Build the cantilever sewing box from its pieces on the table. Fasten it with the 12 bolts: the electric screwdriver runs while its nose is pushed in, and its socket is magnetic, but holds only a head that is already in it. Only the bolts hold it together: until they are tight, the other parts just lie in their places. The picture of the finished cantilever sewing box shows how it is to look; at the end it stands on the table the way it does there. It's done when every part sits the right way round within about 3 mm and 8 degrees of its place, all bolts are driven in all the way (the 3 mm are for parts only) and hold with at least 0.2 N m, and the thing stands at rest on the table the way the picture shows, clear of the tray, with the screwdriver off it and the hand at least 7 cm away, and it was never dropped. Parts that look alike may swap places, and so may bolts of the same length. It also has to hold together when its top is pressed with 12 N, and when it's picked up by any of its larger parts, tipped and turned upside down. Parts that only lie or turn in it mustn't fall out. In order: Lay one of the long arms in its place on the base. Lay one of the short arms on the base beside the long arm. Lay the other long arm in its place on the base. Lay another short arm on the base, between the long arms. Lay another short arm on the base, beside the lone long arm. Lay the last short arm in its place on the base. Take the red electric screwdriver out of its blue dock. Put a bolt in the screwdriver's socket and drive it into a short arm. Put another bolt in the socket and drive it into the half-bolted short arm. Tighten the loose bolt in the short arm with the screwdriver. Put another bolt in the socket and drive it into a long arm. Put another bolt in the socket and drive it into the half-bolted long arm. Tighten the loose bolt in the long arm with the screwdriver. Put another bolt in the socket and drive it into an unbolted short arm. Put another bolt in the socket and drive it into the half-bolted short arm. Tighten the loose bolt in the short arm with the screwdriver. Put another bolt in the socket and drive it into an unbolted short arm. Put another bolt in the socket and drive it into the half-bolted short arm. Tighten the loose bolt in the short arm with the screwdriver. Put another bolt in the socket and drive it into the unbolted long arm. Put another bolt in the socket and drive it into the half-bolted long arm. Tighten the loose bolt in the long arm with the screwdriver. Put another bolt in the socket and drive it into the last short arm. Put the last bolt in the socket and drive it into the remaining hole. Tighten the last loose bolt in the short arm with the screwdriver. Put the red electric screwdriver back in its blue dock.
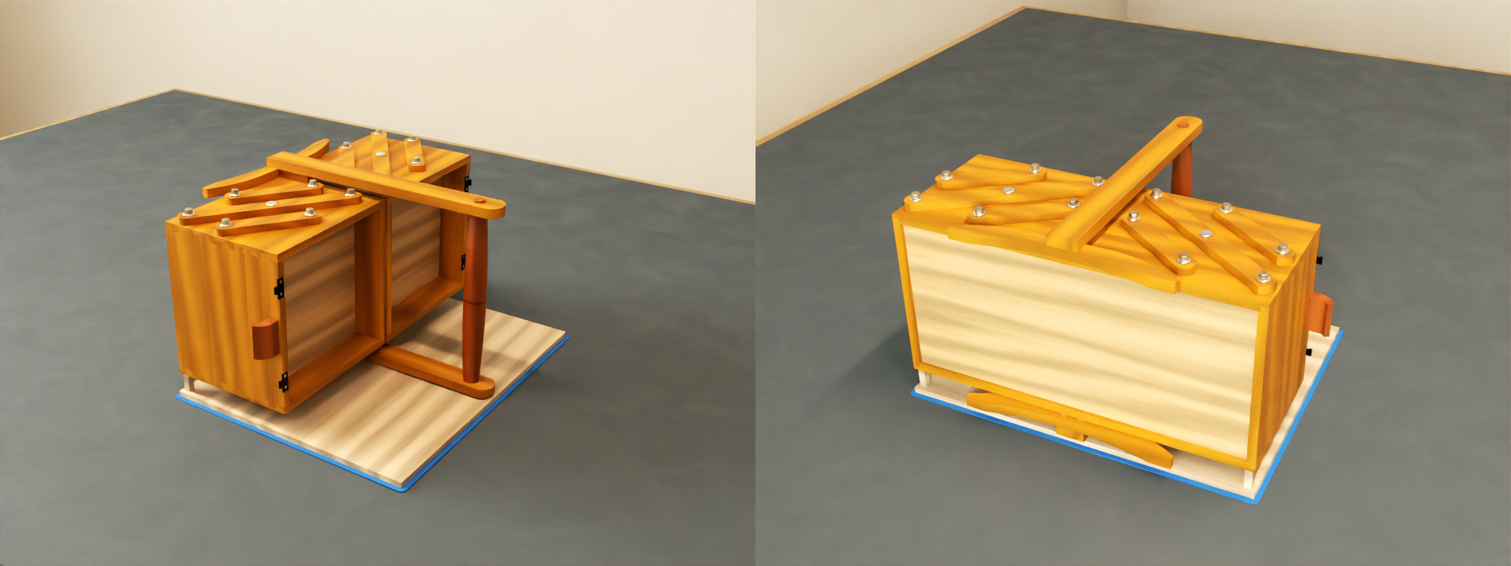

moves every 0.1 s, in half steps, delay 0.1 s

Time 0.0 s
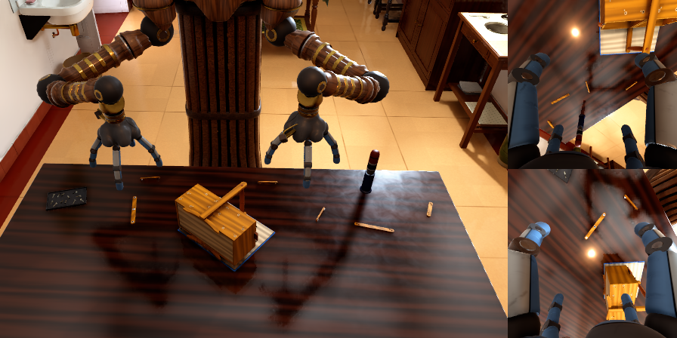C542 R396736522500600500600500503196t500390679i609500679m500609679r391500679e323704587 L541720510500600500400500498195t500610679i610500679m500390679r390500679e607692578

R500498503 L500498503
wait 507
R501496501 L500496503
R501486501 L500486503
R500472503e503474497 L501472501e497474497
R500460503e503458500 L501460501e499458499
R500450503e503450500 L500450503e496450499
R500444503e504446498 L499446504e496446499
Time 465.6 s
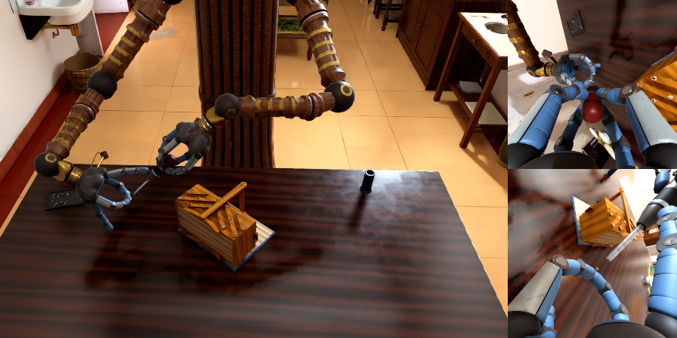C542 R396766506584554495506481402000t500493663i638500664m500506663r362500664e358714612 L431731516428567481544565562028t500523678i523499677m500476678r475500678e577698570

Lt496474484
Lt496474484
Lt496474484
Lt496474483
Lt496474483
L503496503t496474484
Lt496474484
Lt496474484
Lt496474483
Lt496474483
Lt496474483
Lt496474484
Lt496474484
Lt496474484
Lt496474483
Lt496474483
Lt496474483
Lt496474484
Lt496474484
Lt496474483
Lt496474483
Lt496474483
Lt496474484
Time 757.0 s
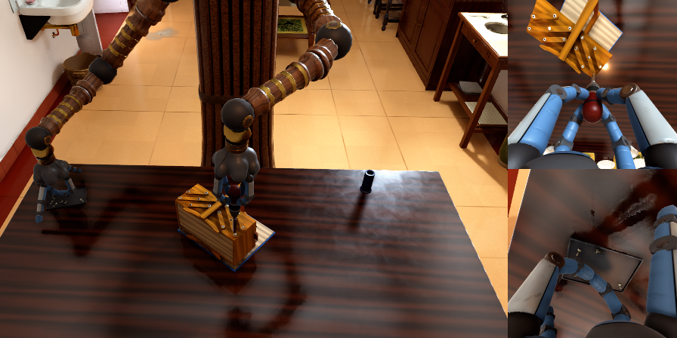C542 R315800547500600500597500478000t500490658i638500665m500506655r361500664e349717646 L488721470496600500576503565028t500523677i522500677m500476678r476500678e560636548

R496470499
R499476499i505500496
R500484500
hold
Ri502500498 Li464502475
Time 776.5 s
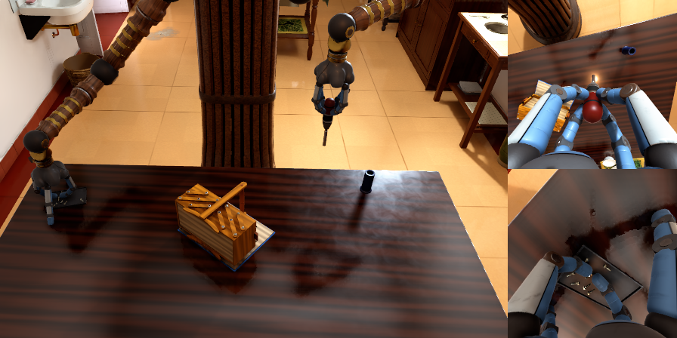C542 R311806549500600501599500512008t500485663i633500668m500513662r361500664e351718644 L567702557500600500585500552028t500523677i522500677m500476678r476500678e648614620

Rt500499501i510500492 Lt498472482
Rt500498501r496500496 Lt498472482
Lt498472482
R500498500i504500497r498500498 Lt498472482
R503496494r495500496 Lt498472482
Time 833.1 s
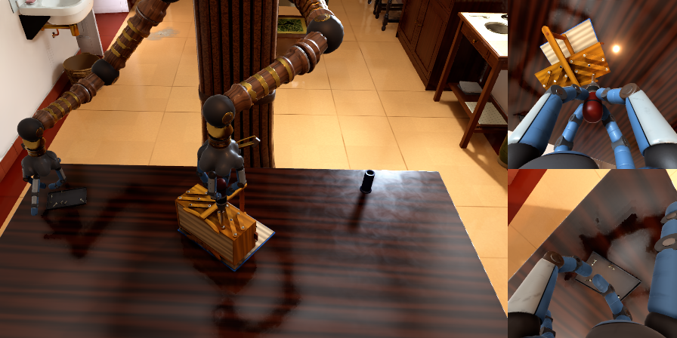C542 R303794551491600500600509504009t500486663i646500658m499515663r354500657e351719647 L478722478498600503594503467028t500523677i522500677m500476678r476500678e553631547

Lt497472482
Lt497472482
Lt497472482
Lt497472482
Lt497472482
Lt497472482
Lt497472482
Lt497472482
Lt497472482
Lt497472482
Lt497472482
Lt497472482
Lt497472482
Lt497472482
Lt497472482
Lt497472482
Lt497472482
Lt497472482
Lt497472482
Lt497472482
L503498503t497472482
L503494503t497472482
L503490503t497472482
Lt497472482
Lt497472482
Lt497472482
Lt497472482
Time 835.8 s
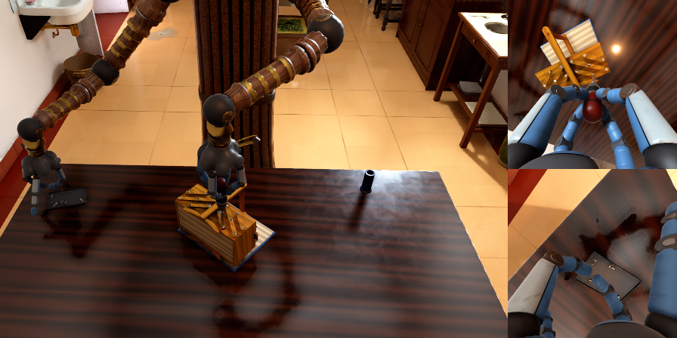C542 R303793551491600500600509504009t500486663i646500658m499515663r354500657e351719647 L478722478498600503594503467028t500523677i522500677m500476678r476500678e553631547

Lt497472482
Lt497472482
L503496503t497472482
Lt497472482
Lt497472482
Lt497472482
Lt497472482
Lt497472482
Lt497472482
Lt497472482
Lt497472482
Lt497472482
Lt497472482r540499472
Lt497472482
Lt497472482
Lt497472482
Lt497472482
Lt497472482
Lt497472482
Lt497472482
Lt497472482
Lt497472482
Lt497472482
Lt497472482
L502498504t497472482
L502502504t497472482
L503504506t497472482
Lt497472482
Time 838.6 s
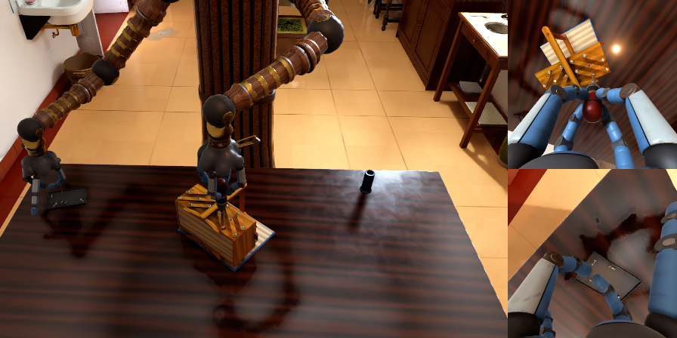C542 R303794551491600500600509504009t500486663i646500658m499515663r354500657e351719647 L478723478498600503594503467028t500523677i522500677m500476678r476500678e553631547

Lt497472482
Lt497472482
Lt497472482
Lt497472482
Lt497472482
Lt497472482
Lt497472482
Lt497472482
Lt497472482
Lt497472482
Lt497472482
Lt497472482
Lt497472482
Lt497472482
Lt497472482
Lt497472482
Lt497472482
Lt497472482
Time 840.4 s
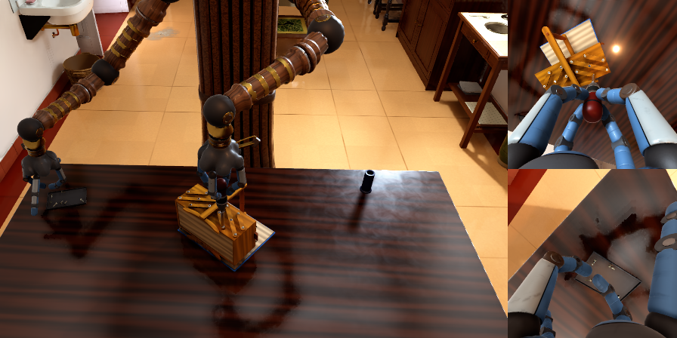C542 R303794551491600500600509504009t500486663i646500658m499515663r354500657e351719647 L478723478498600503594503467028t500523677i522500677m500476678r476500678e554631547

Lt497472482
Lt497472482
Lt497472482
Lt497472482
Lt497472482
Lt497472482
Lt497472482
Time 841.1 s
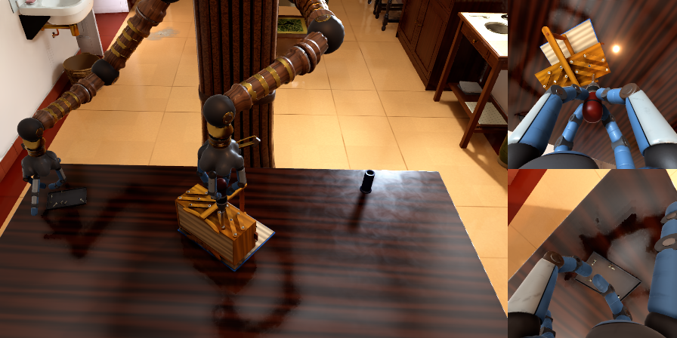C542 R303794551491600500600509504009t500486663i646500658m499515663r354500657e351719647 L478723478498600503594503467028t500523677i522500677m500476678r476500678e554631547

Lt497472482
Lt497472482
L501500501t497472482r540500473
Lt497472482
L503502503t497472482
Lt497472482r540500472
L503502503t497472482
Lt497472482
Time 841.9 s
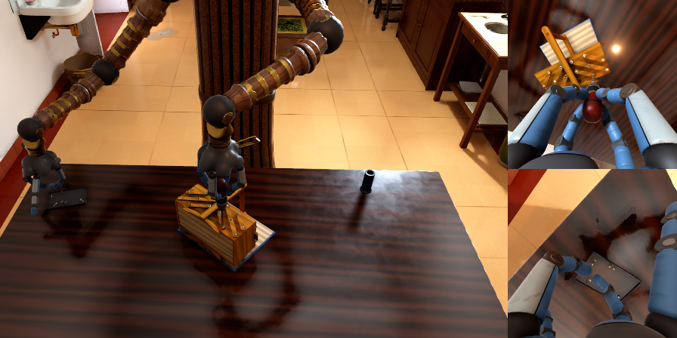C542 R303794551491600500600509504009t500486663i646500658m499515663r354500657e351719647 L478723478498600503594503467028t500523677i522500677m500476678r476500678e553631547

L503504503t497472482
Lt497472482
Lt497472482
Lt497472482
Lt497472482
Lt497472482
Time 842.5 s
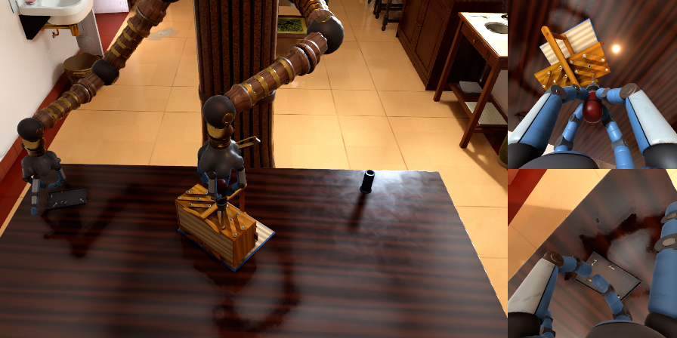C542 R303794551491600500600509504009t500486663i646500658m499515663r354500657e351719647 L478723478498600503594503467028t500523677i522500677m500476678r476500678e553632547

Lt497472482
Lt497472482
L502504504t497472482
Lt497472482
Lt497472482
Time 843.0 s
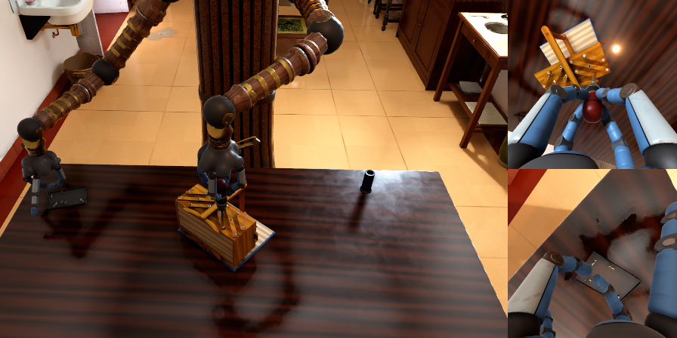C542 R303793551491600500600509504009t500486663i646500658m499515663r354500657e351719647 L478723478498600503594503467028t500523677i522500677m500476678r476500678e553632547

Lt497472482
Lt497472482
Lt497472482
Lt497472482
Lt497472482
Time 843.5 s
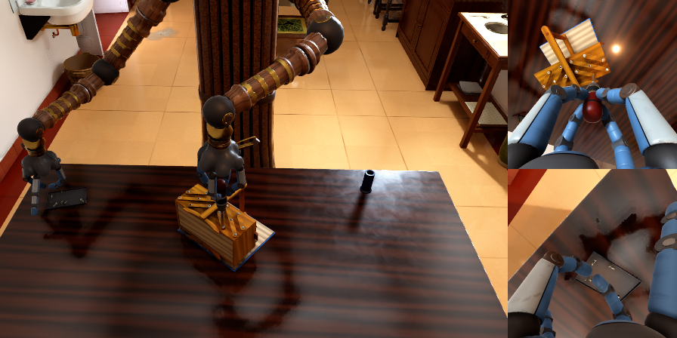C542 R303794551491600500600509504009t500486663i646500658m499515663r354500657e351719647 L478723478498600503594503467028t500523677i522500677m500476678r476500678e553632547

L503504503t497472482
Lt497472482
Lt497472482
Lt497472482
Lt497472482
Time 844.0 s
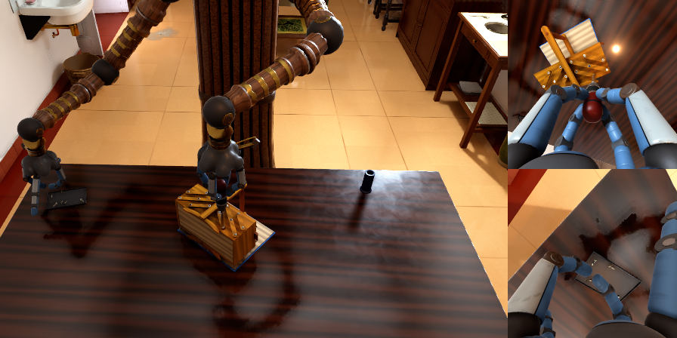C542 R303793551491600500600509504009t500486663i646500658m499515663r354500657e351719647 L478724478498600503594503467028t500523677i522500677m500476678r476500678e553632547

Lt497472482
Lt497472482
L503504503t497472482
Lt497472482
Lt497472482
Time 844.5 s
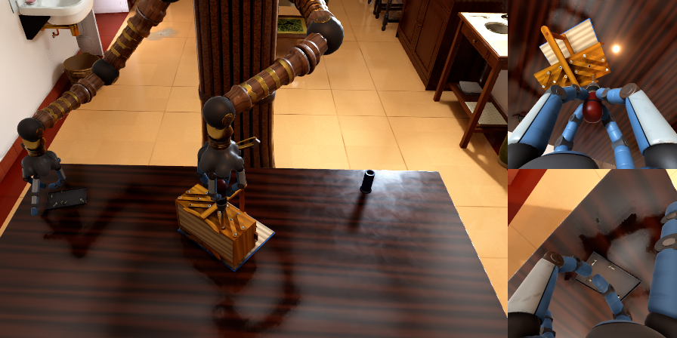C542 R303793551491600500600509504009t500486663i646500658m499515663r354500657e351719647 L478724478498600503594503467028t500523677i522500677m500476678r476500678e553632547

Lt497472482
Lt497472482
Lt497472482
Lt497472482
Lt497472482
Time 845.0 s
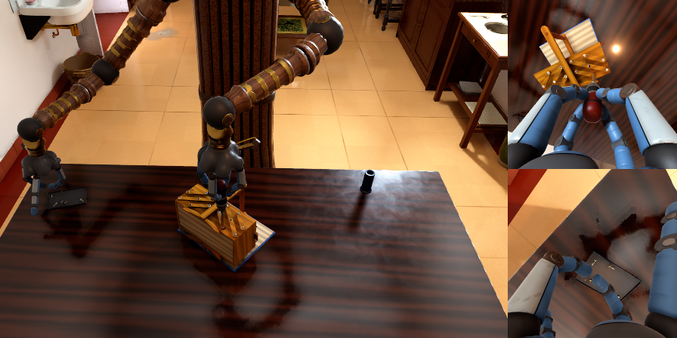C542 R303794551491600500600509504009t500486663i646500658m499515663r354500657e351719647 L478724478498600503594503467028t500523677i522500677m500476678r476500678e553632547

Lt497472482
Lt497472482
Lt497472482
Lt497472482
Lt497472482
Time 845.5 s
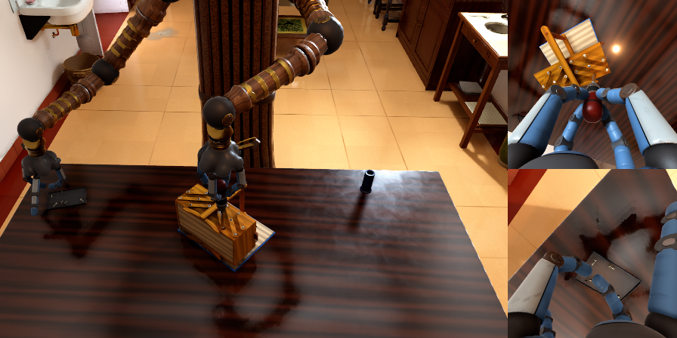C542 R303793551491600500600509504009t500486663i646500658m499515663r354500657e351719647 L478724478498600503594503467028t500523677i522500677m500476678r476500678e553632547

Lt497472482
Lt497472482
Lt497472482
Lt497472482
Lt497472482
Lt497472482
Lt497472482
Lt497472482
Lt497472482
Lt497472482
Lt497472482
Lt497472482
Lt497472482
Lt497472482
Lt497472482
Lt497472482
Lt497472482
Lt497472482
Lt497472482
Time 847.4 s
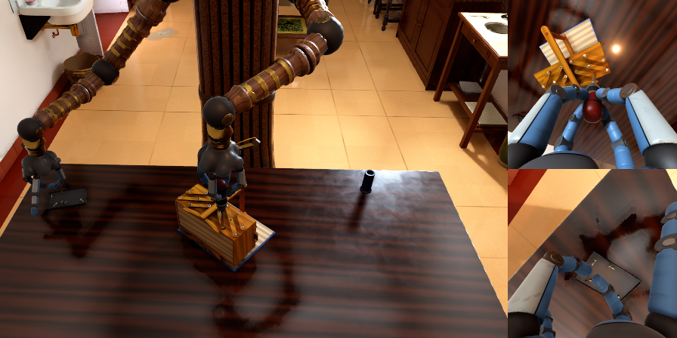C542 R303793551491600500600509504009t500486663i646500658m499515663r354500657e351719647 L478724478498600503594503467028t500523677i522500677m500476678r476500678e553632547

Lt497472482
Lt497472482
Lt497472482
L503498503t497472482m500542469
L503494503t497472482
L503492503t497472482m499543469
L503488503t497472482m499543468
L503484503t497472482
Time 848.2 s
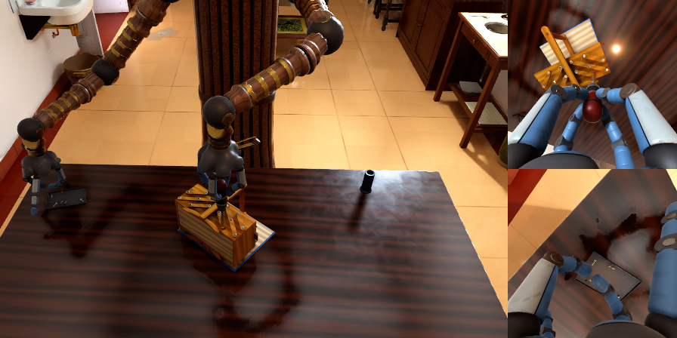C542 R303794551491600500600509504009t500486663i646500658m499515663r354500657e351719647 L478723478498600503594503467028t500523677i522500677m501476678r476500678e553632547

L502482504t497472482
Lt497472482
Lt497472482
Lt497472482
Lt497472482
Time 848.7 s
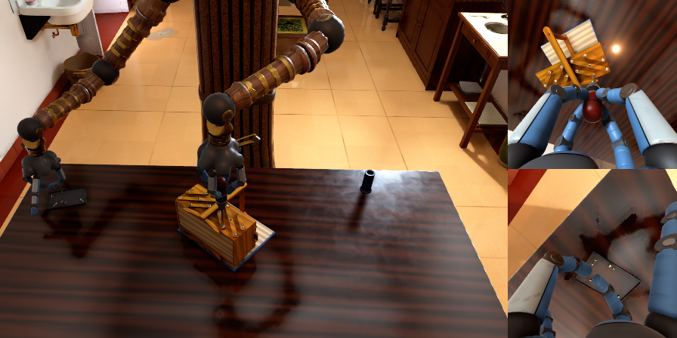C542 R303793551491600500600509504009t500486663i646500658m499515663r354500657e351719647 L478721478498600503594503467028t500523678i522500677m501476678r476500678e554631547

Lt497472482
Lt497472482
Lt497472482
Lt497472482
Lt497472482
Lt497472482
Lt497472482
Lt497472482
Lt497472482
Lt497472482
Lt497472482
Lt497472482
Lt497472482
Lt497472482
Lt497472482
Lt497472482i466499476
Lt497472482
Lt497472482
Lt497472482
Lt497472482
Lt497472482
Lt497472482
Lt497472482
Lt497472482
Lt497472482
Lt497472482
Lt497472482
Lt497472482
Lt497472482
Lt497472482
Lt497472482
Lt497472482
Lt497472482
Lt497472482
Lt497472482
Lt497472482
Lt497472482
Lt497472482
Lt497472482
Lt497472482
Lt497472482
Lt497472482
Lt497472482
Lt497472482
Lt497472482
Lt497472482
Lt497472482
Lt497472482
Lt497472482
Lt497472482
Lt497472482
Lt497472482
Lt497472482
Lt497472482
Lt497472482
Lt497472482
Lt497472481m498543468
Lt497472481
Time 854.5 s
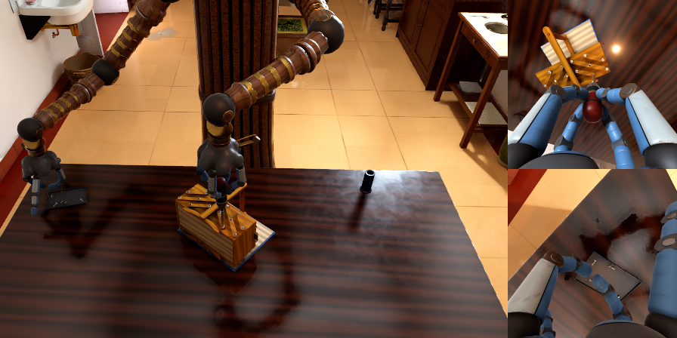C542 R303794551491600500600509504009t500486663i646500658m499515663r354500657e351719647 L478721478498600503594503467028t500523677i522500677m501476678r476500678e554631547

Lt497472482
Lt497472482m499543469
Lt497472482
Lt497472482
Lt497472482
Lt497472482
Lt497472482
Lt497472482
Lt497472482
Lt497472482
Lt497472482
Lt497472482
Lt497472482
Lt497472482
Lt497472482
Lt497472482
Lt497472482
Lt497472482i466500477
Lt497472482
Lt497472481i466500476m499543468
Lt497472482
Lt497472482
Lt497472482
Lt497472481
Lt497472481
Lt497472482
Lt497472482
Lt497472482
Lt497472481
Lt497472481
Lt497472482r540499471
Lt497472482
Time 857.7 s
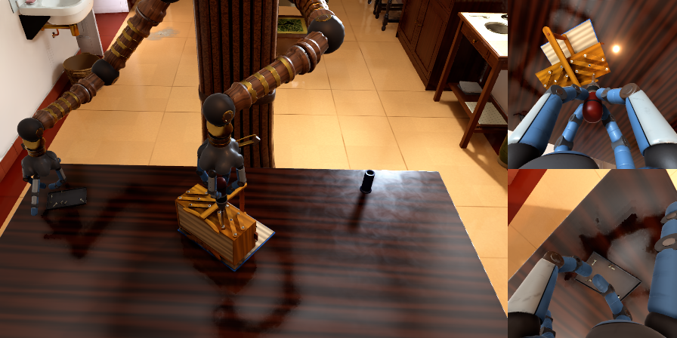C542 R303794551491600500600509504009t500486663i646500658m499515663r354500657e351719647 L478721478498600503594503467028t500523677i522499677m500476678r476500678e554631547

Lt497472482
Lt497472482m499543469
Lt497472482
Lt497472482
R503504503499498501500t500501499m501498499r501500501 Lt497472482
R503518506497490506500t500503498i498500502m501495497r505500504 Lt497472482
R502528507498486509500t500505497i493500506m500492495r507500506 Lt497472482
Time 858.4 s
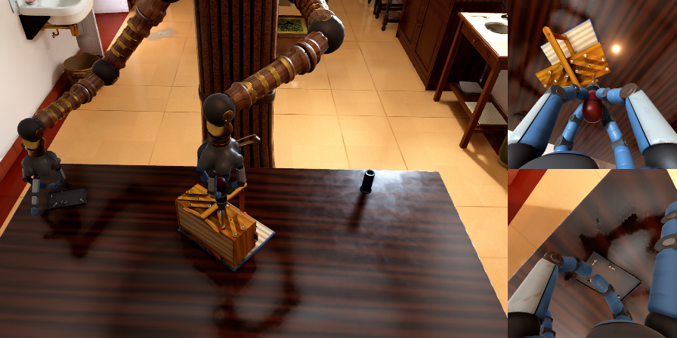C542 R303794551491600500599509505009t500486662i646500658m500514662r354500657e352719647 L478722478498600503594503467028t500523677i522500677m501476678r476499678e554631547

R502532510499486510500t500500501i501500499m500501501r499500499 Lt497472482
R503532508499488507500t500498502 Lt497472482
R503528506i504500496 Lt497472482
R502520504r498500498 Lt497472482
R501512501 Lt497472482
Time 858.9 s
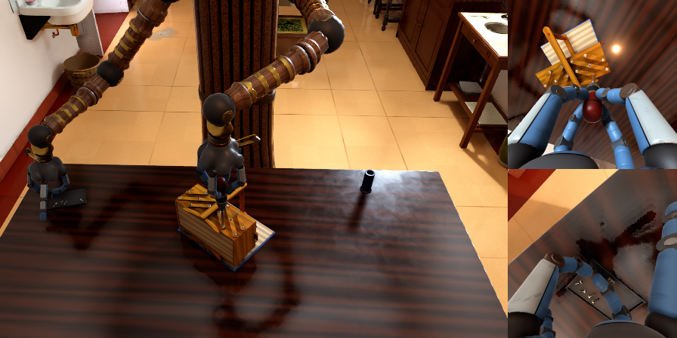C542 R303803552485599498598515515007t500487662i645500658m500513662r355500658e355722650 L478721478498600503594503467028t500523677i522500677m501476678r476499678e554631547

R501506501 Lt497472482
Lt497472482
Lt497472482
Lt497472482
Rt500499501m500501501 Lt497472482
Lt497472482
Lt497472482
Lt497472482
Lt497472482
Lt497472482
Rt500504501m500496501 Lt497472482
Lt497472482
